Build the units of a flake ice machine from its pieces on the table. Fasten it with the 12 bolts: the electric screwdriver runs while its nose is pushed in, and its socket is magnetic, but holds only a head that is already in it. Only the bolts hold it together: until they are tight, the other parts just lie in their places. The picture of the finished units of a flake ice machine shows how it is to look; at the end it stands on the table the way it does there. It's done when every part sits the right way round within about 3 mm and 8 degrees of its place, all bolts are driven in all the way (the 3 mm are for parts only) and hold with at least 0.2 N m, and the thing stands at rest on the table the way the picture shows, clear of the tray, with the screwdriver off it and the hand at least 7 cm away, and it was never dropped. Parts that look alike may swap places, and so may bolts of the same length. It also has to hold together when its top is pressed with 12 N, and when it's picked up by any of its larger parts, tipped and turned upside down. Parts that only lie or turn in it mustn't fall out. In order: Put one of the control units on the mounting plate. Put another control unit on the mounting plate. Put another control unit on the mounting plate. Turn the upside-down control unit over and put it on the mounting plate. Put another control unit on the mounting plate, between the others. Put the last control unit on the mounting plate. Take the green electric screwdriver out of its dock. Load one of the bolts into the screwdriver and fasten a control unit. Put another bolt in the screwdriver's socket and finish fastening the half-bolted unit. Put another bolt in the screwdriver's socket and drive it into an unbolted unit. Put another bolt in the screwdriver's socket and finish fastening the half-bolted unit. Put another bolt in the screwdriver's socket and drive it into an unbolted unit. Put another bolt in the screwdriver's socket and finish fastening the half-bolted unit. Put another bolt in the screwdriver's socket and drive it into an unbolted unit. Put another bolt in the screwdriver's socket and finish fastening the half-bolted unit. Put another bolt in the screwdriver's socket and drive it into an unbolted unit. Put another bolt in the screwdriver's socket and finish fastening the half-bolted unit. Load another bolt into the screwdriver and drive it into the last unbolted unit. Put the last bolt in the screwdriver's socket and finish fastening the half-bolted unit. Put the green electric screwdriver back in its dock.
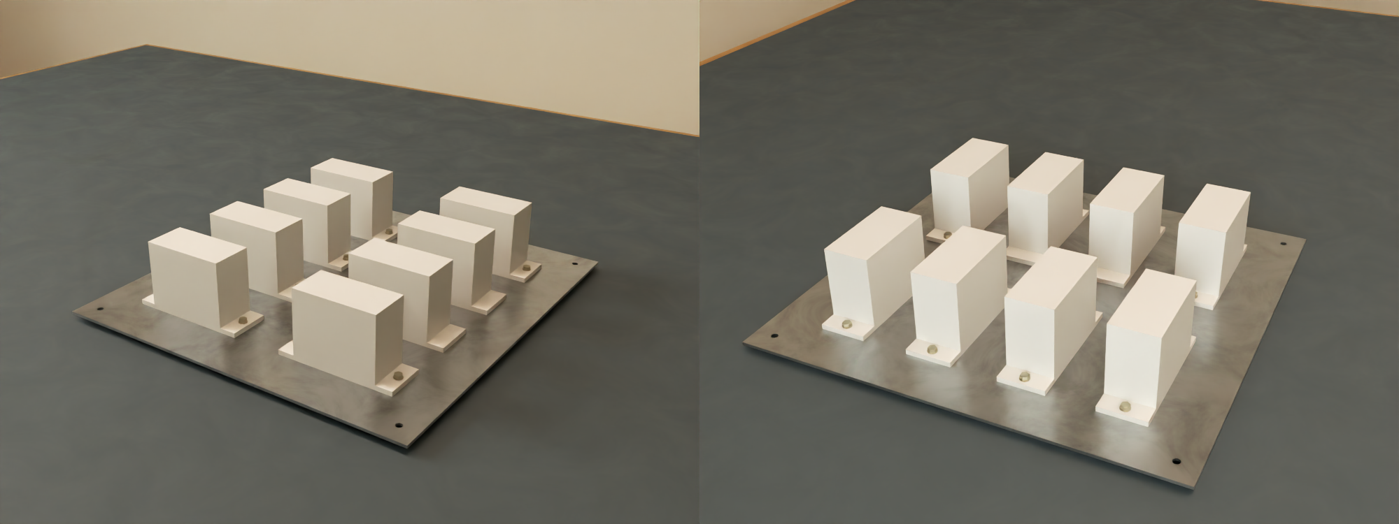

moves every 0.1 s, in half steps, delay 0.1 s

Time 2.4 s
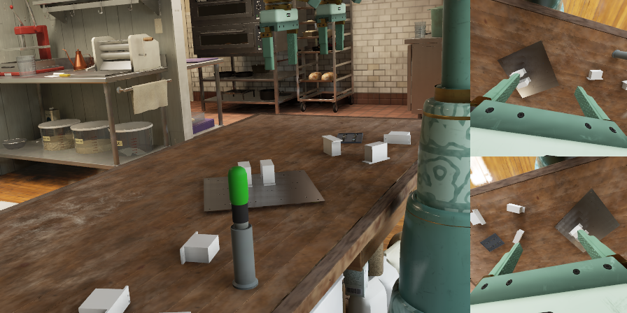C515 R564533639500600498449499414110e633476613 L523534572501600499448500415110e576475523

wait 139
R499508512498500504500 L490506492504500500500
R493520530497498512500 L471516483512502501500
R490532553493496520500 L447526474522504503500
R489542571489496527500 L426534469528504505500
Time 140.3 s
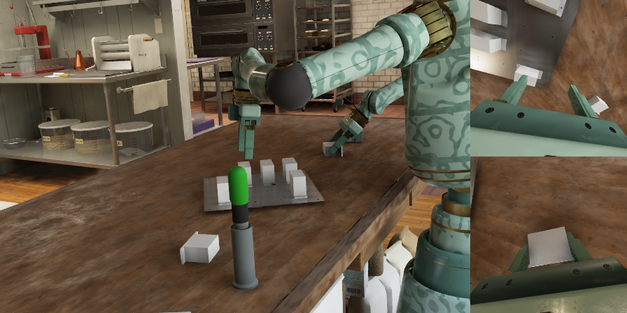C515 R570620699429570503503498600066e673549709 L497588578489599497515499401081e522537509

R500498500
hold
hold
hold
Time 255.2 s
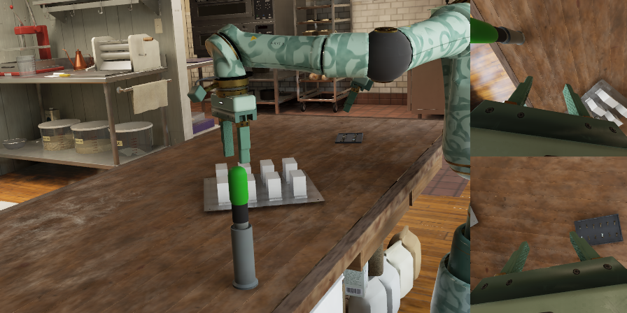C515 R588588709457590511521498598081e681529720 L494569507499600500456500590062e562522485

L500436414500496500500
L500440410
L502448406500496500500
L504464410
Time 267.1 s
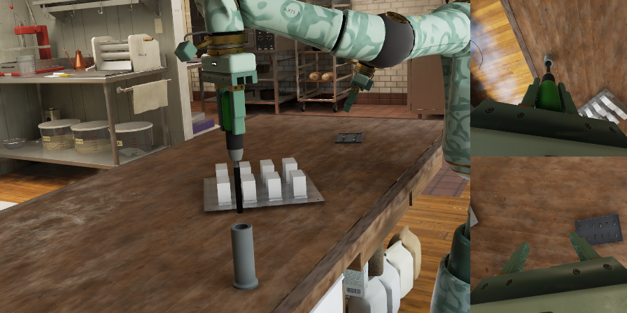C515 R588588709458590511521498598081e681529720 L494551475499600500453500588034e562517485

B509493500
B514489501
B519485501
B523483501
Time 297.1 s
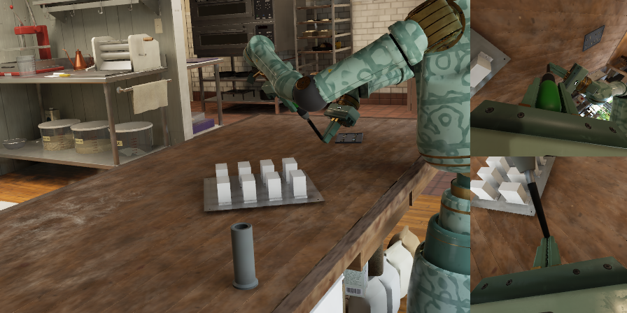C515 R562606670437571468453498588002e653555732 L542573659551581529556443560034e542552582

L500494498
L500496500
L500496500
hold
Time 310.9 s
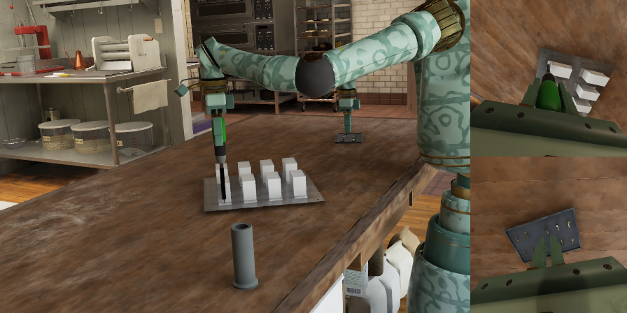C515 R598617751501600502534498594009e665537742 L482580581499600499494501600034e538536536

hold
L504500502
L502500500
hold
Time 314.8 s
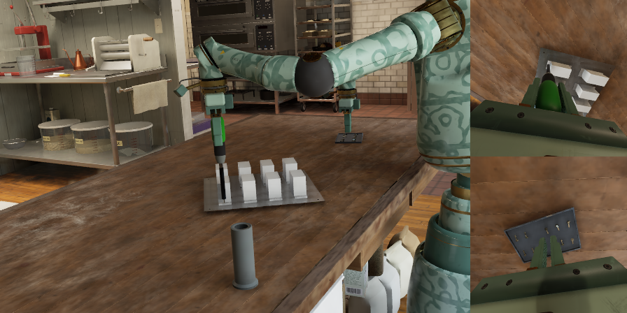C515 R598617751501600502534498594009e665537742 L482580581500600499494501600034e538536537

hold
L502500496
hold
L502500498
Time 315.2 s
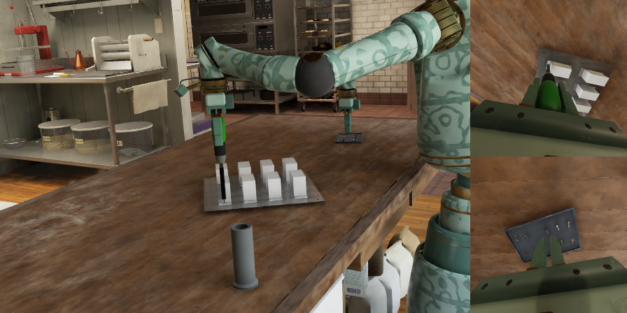C515 R598617751501600502534498594009e665537742 L482580581499600500494500600034e538536536

L502500498500500500500
hold
hold
hold
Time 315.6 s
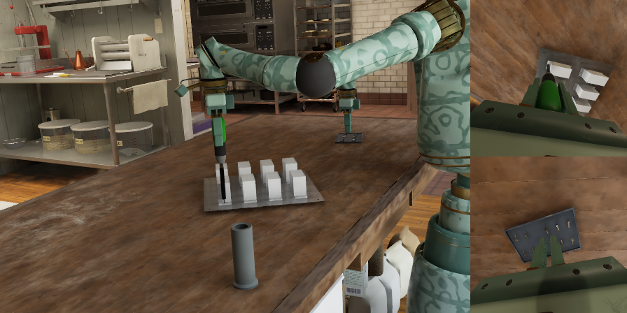C515 R598617751501600502534498594009e665537742 L482580581499600500494500600034e538536536

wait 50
L502502500
L502506500
hold
L500506500
L500506500
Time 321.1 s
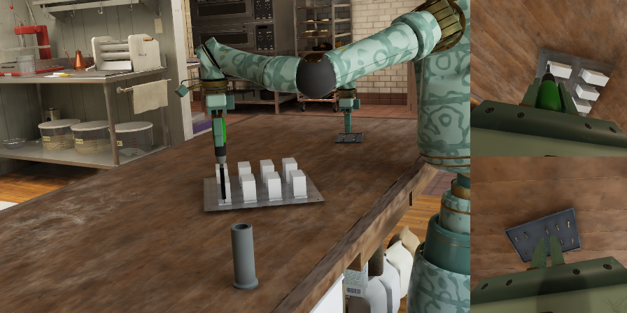C515 R598617751500600502534498594009e665537742 L482580581499600500494500600034e538536536

hold
L502506498
hold
hold
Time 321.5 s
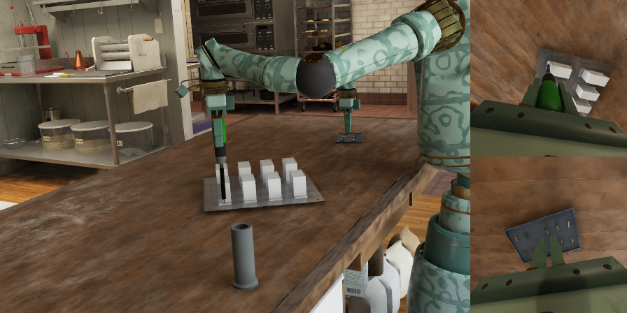C515 R598617751500600502534498594009e665537742 L483581581499600500494499600034e538536536

hold
L500498500
L500500500
L500504500
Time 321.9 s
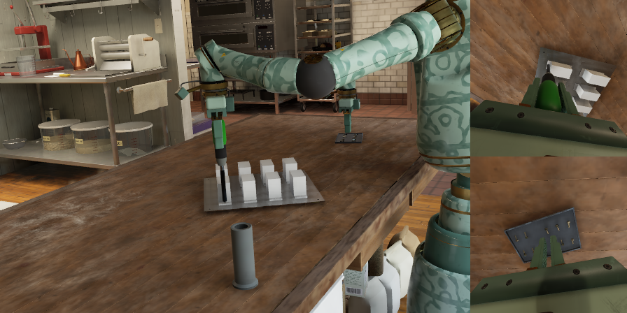C515 R598617751501600502534498594009e665537742 L483582581499600500494500600034e538537536

L500506498
L500506498
L500506498
hold
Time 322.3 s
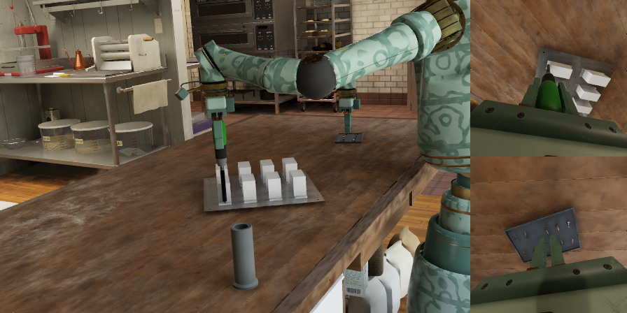C515 R598617751500600502534498594009e665537742 L483582581499600500494500600034e538537536

L500508498
hold
R498502500500502500500
R496506500500504500500 L500508498
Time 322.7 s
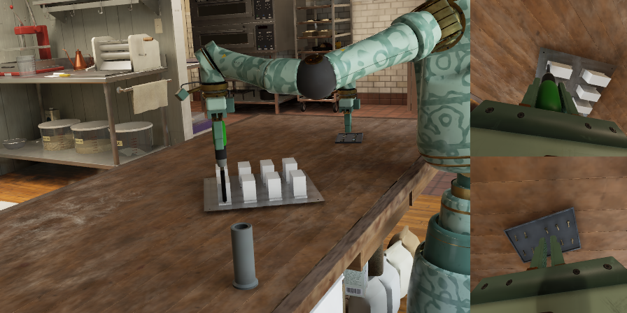C515 R598617751500600502534498594009e665537742 L483582581499600500494500600034e538537536

R496510500500504500500
R496510502500504500500
R496508502
R496508500502502502500 L500508500
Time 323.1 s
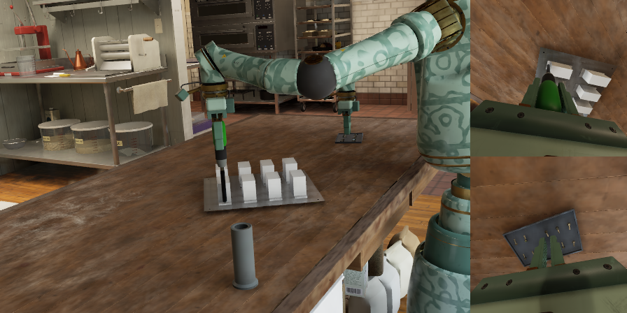C515 R597619752501600502537498593009e663538741 L483583581499600500494500600034e538537536

R498508498
R500508498500500500500 L500508498
R500508498
R500508500
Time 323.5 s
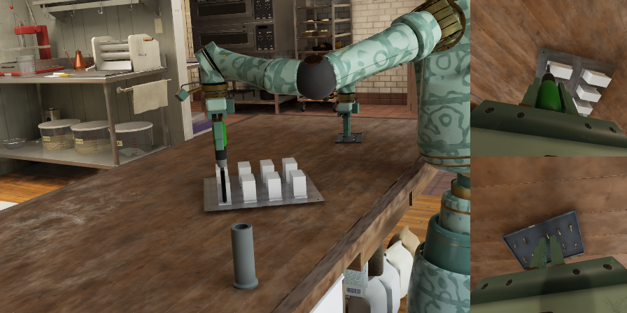C515 R597621752500600502537498593009e663539741 L483583581499600500494500600034e538537536

hold
R500502500 L500508498
R500504500
R500504500
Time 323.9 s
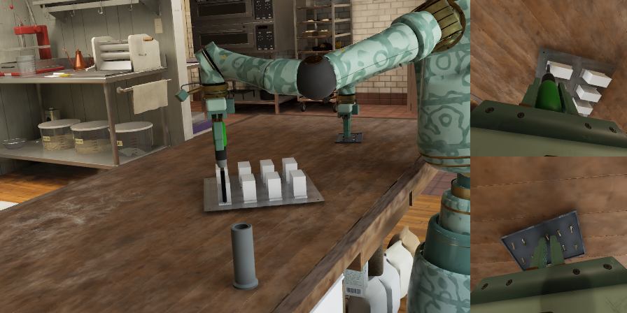C515 R597622752500600502537498593009e663540741 L483583581499600500494500600034e538537536

R500504500 L500508498
R500504500
R500500500
L498508500
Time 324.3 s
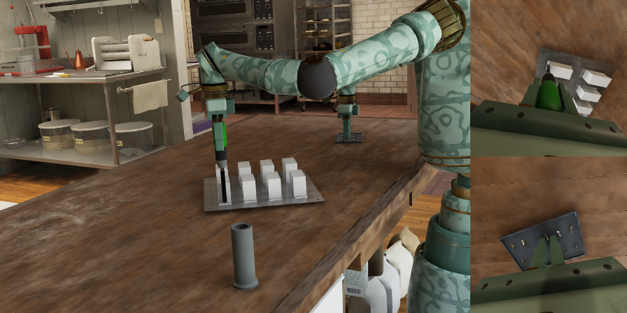C515 R597622752500600502537498593009e663540741 L483583581499600501494499600034e539538536

hold
L500508498
hold
hold
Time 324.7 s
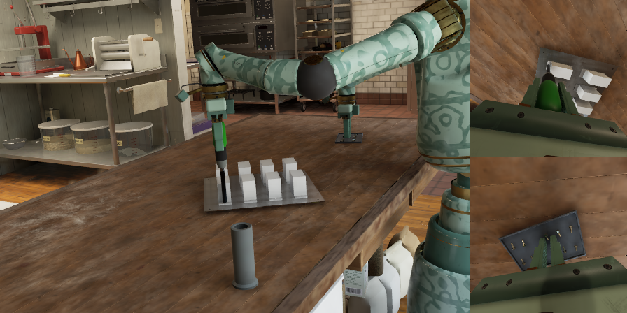C515 R597622752500600502537498593009e663540741 L483583581499600500494500600034e538538537

R498500500500500500503
R498500500500500500503
R500500500500500500495 L500510498
hold
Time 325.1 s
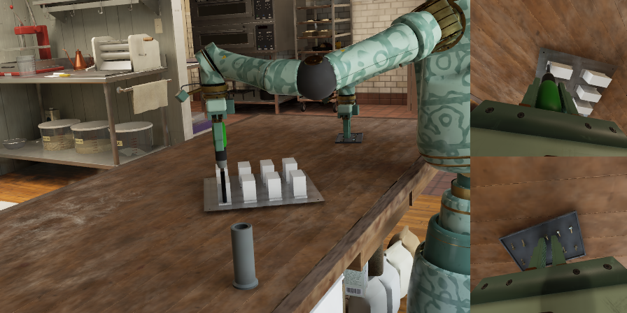C515 R597622752500600502537498593004e663540741 L483583581499600500494500600034e538538536

hold
R498500500
R496500500
R494500500
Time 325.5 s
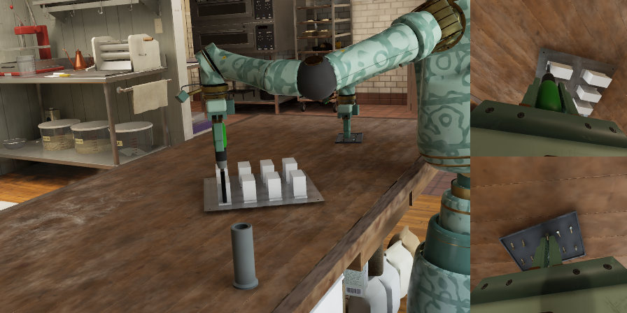C515 R597622752500600502537498593005e663540741 L483584581499600500494500600034e539538536

R492500500
hold
R498500500500500500495 L500510498
hold
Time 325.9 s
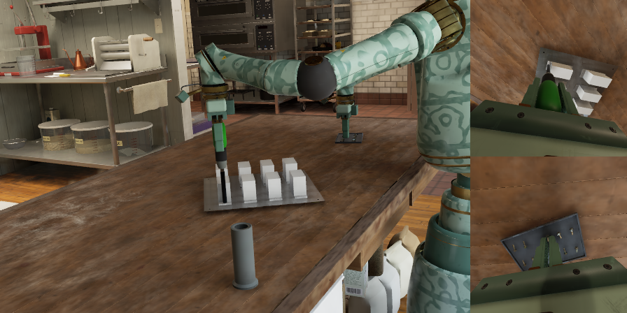C515 R596622752500600502537498593005e661540740 L483584581499600500494500600034e539538536

hold
hold
hold
hold
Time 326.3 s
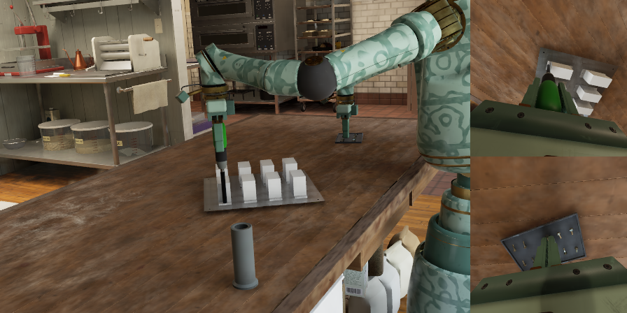C515 R596622752500600502537498593002e661540740 L483584581499600500494500600034e539538536

hold
hold
hold
hold
